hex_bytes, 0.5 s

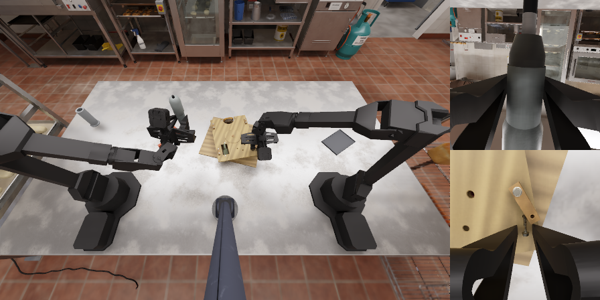R 141 604 351, 0 100 0, 100 0 4, 14. L -156 409 378, 17 16 97, -99 1 17, 29. Head 0 60. Camera 1412, 0 87 50, 100 0 0

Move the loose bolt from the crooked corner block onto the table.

7F87F88008008017FFFFF7FD8047FF800800800B59800800
